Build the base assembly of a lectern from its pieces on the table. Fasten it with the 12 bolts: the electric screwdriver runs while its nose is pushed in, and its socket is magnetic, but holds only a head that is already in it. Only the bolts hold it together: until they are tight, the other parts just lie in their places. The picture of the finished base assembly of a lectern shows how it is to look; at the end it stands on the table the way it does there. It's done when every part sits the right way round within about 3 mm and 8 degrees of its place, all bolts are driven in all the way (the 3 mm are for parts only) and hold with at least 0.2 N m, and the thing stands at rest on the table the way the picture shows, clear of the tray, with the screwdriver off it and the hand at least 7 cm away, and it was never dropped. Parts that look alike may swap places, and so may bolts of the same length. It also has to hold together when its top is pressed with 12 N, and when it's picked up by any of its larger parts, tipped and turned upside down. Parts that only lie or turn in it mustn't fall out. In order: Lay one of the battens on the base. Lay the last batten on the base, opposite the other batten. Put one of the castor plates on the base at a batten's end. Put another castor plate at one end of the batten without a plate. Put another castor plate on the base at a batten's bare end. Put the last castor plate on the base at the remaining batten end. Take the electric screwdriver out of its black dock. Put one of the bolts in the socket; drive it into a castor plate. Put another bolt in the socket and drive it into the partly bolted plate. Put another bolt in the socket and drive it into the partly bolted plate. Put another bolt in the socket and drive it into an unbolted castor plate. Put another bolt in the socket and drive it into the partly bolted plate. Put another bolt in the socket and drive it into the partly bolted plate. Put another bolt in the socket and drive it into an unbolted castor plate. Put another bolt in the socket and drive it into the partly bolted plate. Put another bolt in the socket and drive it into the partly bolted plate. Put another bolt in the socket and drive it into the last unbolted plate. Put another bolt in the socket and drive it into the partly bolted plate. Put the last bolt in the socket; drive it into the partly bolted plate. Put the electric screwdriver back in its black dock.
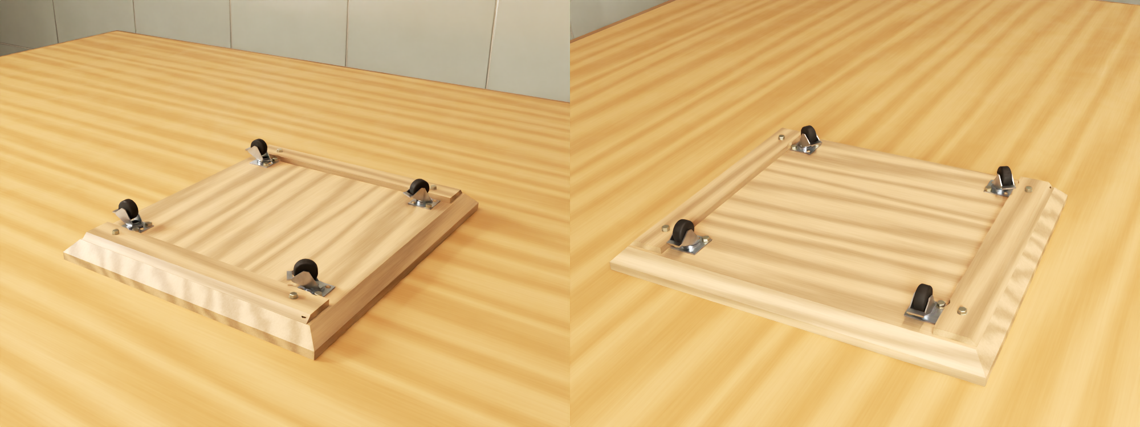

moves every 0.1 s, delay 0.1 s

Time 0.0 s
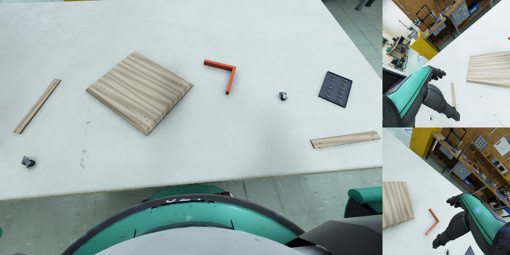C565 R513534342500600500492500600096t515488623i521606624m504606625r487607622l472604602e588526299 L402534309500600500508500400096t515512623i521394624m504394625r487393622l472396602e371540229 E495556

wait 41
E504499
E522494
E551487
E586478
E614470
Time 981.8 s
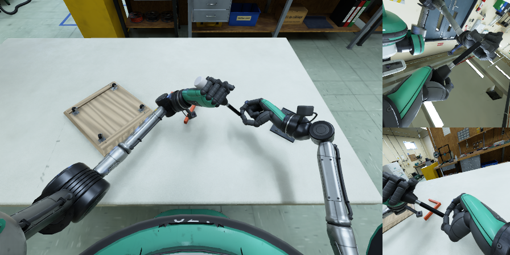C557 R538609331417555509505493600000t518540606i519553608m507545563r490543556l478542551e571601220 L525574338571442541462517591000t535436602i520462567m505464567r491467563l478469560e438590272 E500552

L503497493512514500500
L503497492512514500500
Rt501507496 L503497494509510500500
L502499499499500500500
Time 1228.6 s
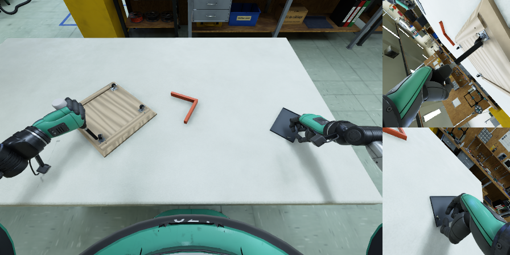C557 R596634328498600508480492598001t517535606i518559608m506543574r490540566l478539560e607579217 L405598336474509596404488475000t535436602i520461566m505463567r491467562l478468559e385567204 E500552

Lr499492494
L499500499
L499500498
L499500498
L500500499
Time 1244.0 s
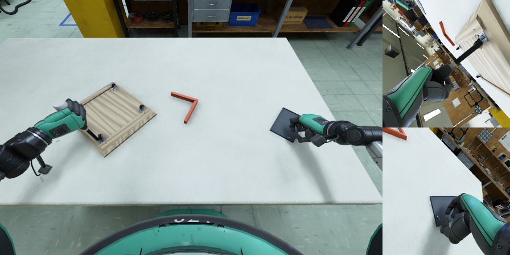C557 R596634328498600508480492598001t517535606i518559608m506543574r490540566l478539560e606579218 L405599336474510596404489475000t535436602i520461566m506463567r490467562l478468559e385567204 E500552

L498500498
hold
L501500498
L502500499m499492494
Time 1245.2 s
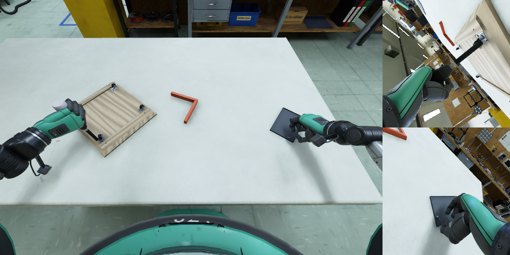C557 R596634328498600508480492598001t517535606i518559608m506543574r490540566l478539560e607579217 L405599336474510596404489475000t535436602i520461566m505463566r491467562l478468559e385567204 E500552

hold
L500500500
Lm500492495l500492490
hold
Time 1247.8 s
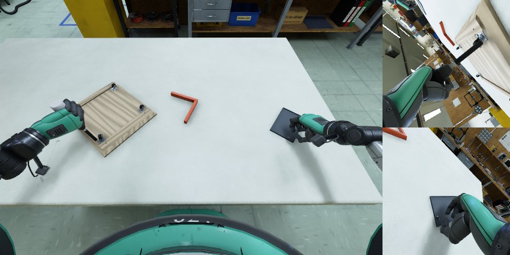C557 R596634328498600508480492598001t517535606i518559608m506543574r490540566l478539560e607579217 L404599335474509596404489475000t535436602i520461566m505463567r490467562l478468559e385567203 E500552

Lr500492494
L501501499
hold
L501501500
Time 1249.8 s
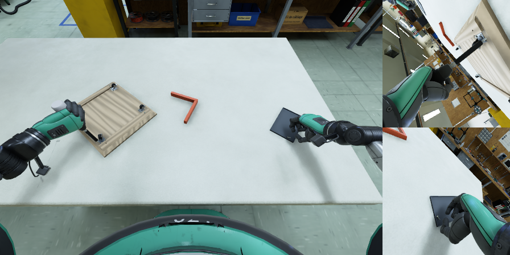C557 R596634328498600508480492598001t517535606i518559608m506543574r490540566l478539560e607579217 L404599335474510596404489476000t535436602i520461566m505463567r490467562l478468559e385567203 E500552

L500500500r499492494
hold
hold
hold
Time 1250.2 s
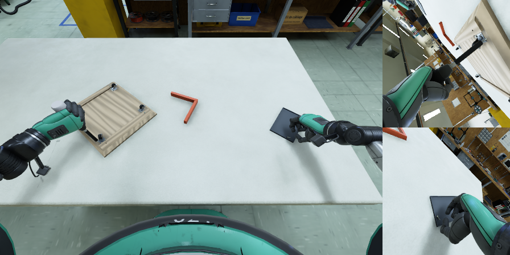C557 R596634328498600508480492598001t517535606i518559608m506543574r490540566l478539560e606579217 L404599335474510596404489475000t535436602i520461566m505463567r490467562l478468559e385567203 E500552

Lr500491494
hold
hold
hold
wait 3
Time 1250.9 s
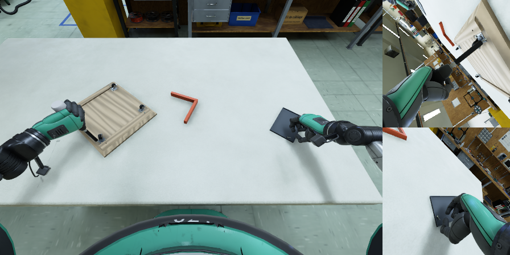C557 R596634328498600508480492598001t517535606i518559608m506543574r490540566l478539560e607579217 L404599335474510596404489475000t535436602i520461566m505463567r491466562l478468559e385567203 E500552

Lr499492494
L500497500
L500495500
L500495500
Lr498492494
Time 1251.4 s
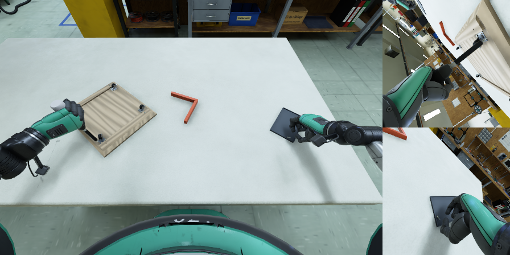C557 R596634328498600508480492598001t517535606i518559608m506543574r490540566l478539560e607579217 L404598335474510596404489475000t535436602i520461566m505463567r491467562l478468559e385567203 E500552

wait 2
Lm500491495
hold
L501499501
L502499504
L503500506l500492490
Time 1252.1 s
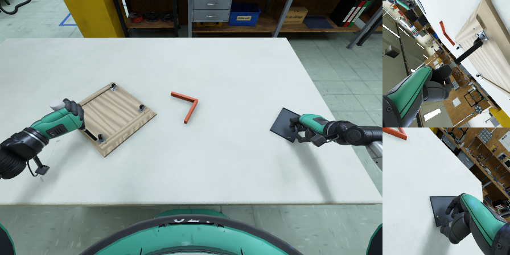C557 R596634328498600508480492598001t517535606i518559608m506543574r490540566l478539560e607579217 L404598336474509596404489475000t535436602i520461566m506463567r490467562l478468559e385567204 E500552

Lr499491494
L501501501m500492495
hold
hold
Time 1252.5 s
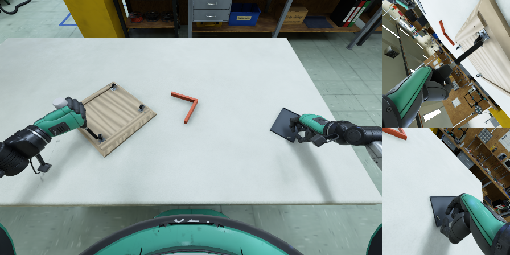C557 R596634328498600508480492598001t517535606i518559608m506543574r490540566l478539560e607579217 L405599337474510596404488476000t535436602i520461566m506463567r490466562l478468559e384567205 E500552

L500501499r500492493
L501501499
L502501500
L502500501
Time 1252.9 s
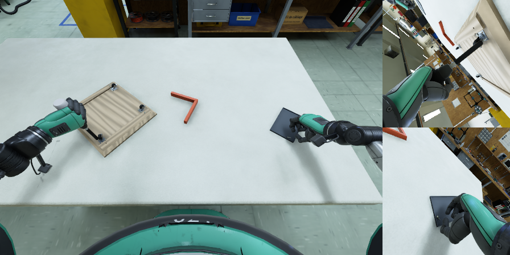C557 R596634328498600508480492598001t517535606i518559608m506543574r490540566l478539560e607579217 L405599337474510596404488476000t535436602i520461566m506463567r491467562l478468559e385567205 E500552

L501500502
L500500502l501492489
L499500501i500492491
L498500500r499491494
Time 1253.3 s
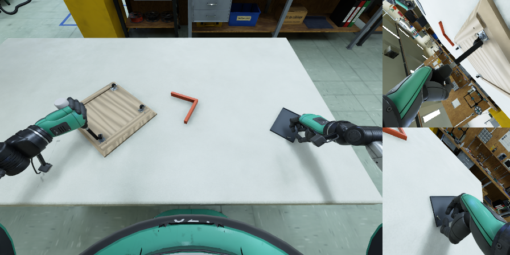C557 R596634328498600508480492598001t517535606i518559608m506543574r490540566l478539560e607579218 L405599337475510596404488476000t535436602i520461566m506463567r491467562l478468559e384567205 E500552

L499500499
L500500498m499492494l500492489
L501500498
L502500499
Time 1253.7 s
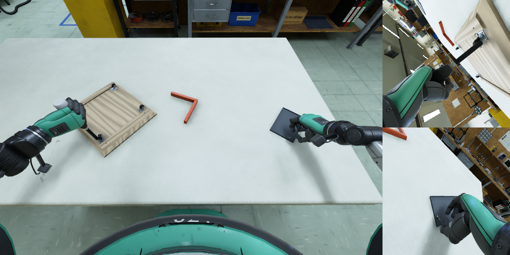C557 R596634328498600508480492598001t517535606i518559608m506543574r490540566l478539560e607579217 L405599337474510596404488476000t535436602i520461566m505463567r491466562l478468559e385567204 E500552

L502500501r498492494
L502500502
L501500502
L500499502
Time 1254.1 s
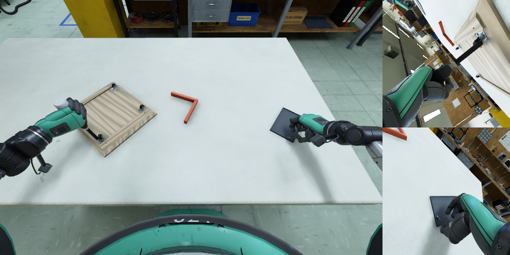C557 R596634328498600508480492598001t517535606i518559608m506543574r490540566l478539560e607579218 L405599337475510596404488476000t534436602i520461566m505463566r490467562l478468559e384567205 E500552

L499499500
hold
hold
L501500500
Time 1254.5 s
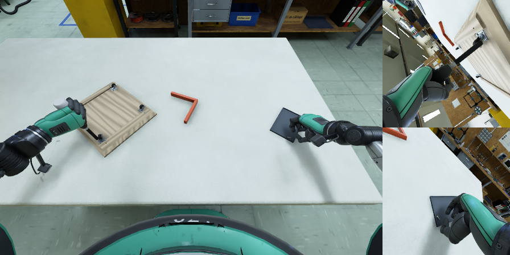C557 R596634328498600508480492598001t517535606i518559608m506543574r490540566l478539560e607579217 L405599337475510596404488476000t534436602i520461566m505463566r490467562l478468559e384567205 E500552

Lr500492494
Li501493490
Lm500492495
hold
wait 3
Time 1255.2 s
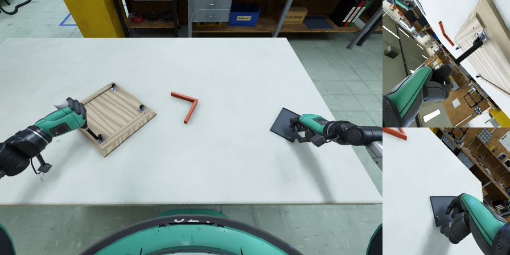C557 R596634328498600508480492598001t517535606i518559608m506543574r490540566l478539560e607579217 L405599337475510596404488476000t535436602i520461566m505463567r491467562l478468559e384567205 E500552

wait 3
Lr499492494
L500498500
L500496500
L500494500
hold
hold
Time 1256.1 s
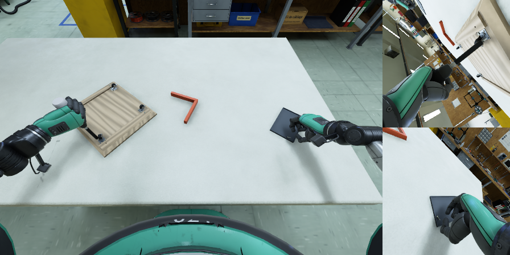C557 R596634328498600508480492598001t517535606i518559608m506543574r490540566l478539560e607579217 L405598337475510596404488476000t535436602i520461566m505463567r491467562l478468559e384566205 E500552

Li500492490
hold
Lr498492494
hold
L499500500
L498501500
hold
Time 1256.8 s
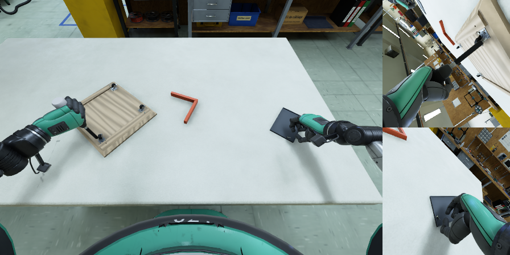C557 R596634328498600508480492598001t517535606i518559608m506543574r490540566l478539560e607579217 L405598337474509596404488475000t535436602i520461566m505463567r490467562l478468559e384567205 E500552

hold
L500500499r499492494
L500501499
hold
L501500500
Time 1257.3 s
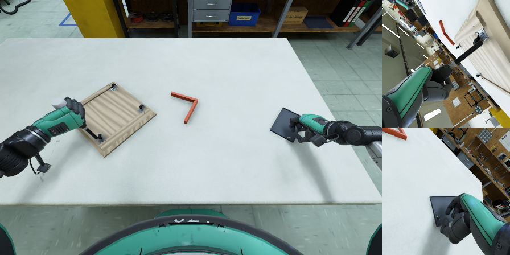C557 R596634328498600508480492598001t517535606i518559608m506543574r490540566l478539560e607579217 L404599337474509596404489475000t535436602i520461566m505463567r490467562l478468559e385567204 E500552

L501501500r500492494
L502501501
L501500501
L500500502
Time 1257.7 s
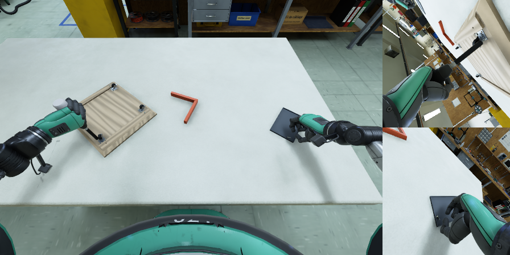C557 R596634328498600508480492598001t517535606i518559608m506543574r490540566l478539560e607579217 L405599337474510596404488475000t535436602i520461566m505463567r491467562l478468559e385568205 E500552

L499500501
L498500499
L499501498
L499501498
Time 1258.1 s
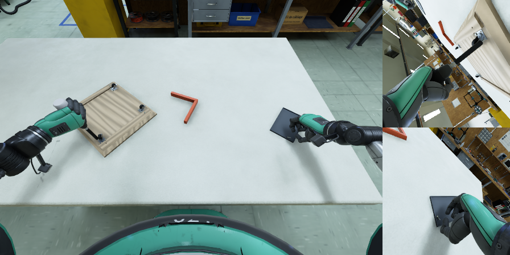C557 R596634328498600508480492598001t517535606i518559608m506543574r490540566l478539560e607579217 L404600337474510596404488476000t535436602i520461566m505463567r491467562l478468559e385568205 E500552

L500500498
L502500499r499492494
L502501501
L502501502
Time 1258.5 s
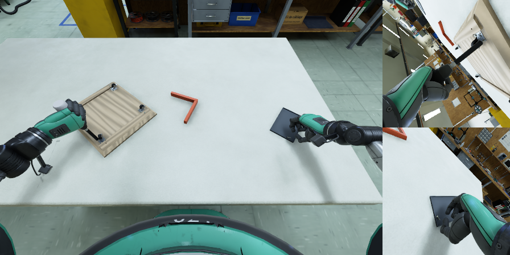C557 R596634328498600508480492598001t517535606i518559608m506543574r490540566l478539560e607579217 L405600337474509596404489475000t535436602i520461566m505463567r491467562l478468559e386569204 E500552

L501501502
L499500502
L499500501r498492494
L499500499
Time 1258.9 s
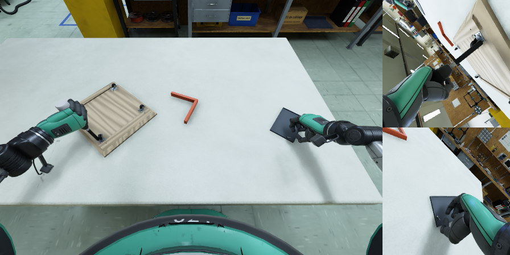C557 R596634328498600508480492598001t517535606i518559608m506543574r490540566l478539560e607579217 L405601337475510596404488476000t535436602i520461566m505463567r491467562l478468559e385568205 E500552

hold
L500500499
hold
L500501500
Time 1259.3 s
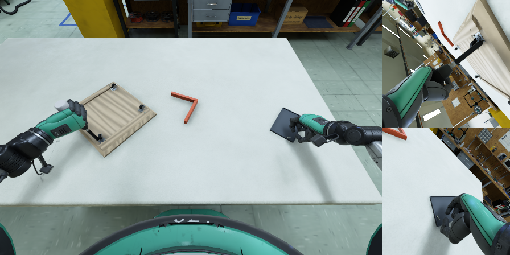C557 R596634328498600508480492598001t517535606i518559608m506543574r490540566l478539560e607579217 L404601337474510596404489475000t535436602i520461566m505463567r490467562l478468559e386569205 E500552

Lr499492494
hold
Ll500493489
hold
Lr500492494
